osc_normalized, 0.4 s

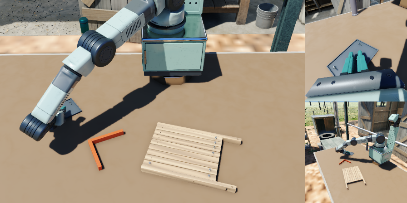R 272 -445 28, -87 11 -49, 12 99 0, 13. Camera 1209 -91 915, -74 0 -67, 1 100 0

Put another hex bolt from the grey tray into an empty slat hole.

[-0.005, 0.000, -0.039, 0.000, 0.000, 0.000, 0.72]
